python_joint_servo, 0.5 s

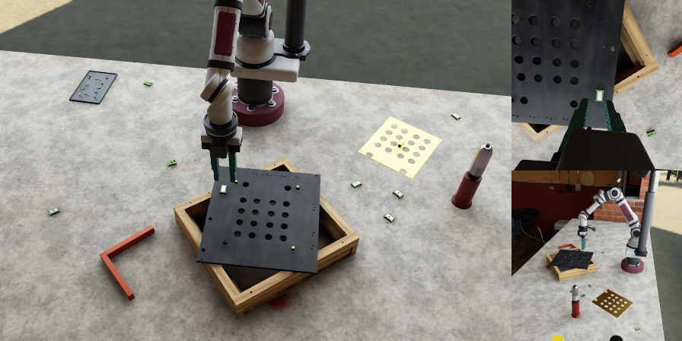R joints 2 28 107 -14 52 -17, 384 -11 119, -1 1 -100, 2 -100 -1, 25. Camera 1135 169 966, -67 -10 -73, -15 99 0
arm.servo_j([0.031, 0.489, 1.876, -0.240, 0.910, -0.295])
arm.gripper.move(0.025)

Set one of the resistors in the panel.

arm.servo_j([-0.201, 0.451, 1.902, -0.251, 0.940, 0.174])
